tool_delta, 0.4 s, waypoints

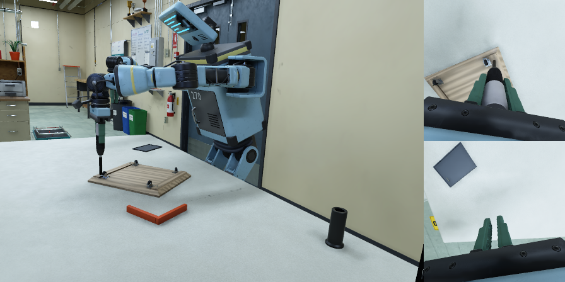R -534 164 1727, -1 100 0, -73 -1 -68, 12. L -405 254 1137, 0 100 0, -55 0 83, 31. Base. Camera 419, 1 20 98, 100 -6 0

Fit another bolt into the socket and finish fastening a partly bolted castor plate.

R500501498500500500500 L499499507500500501469 B500500500
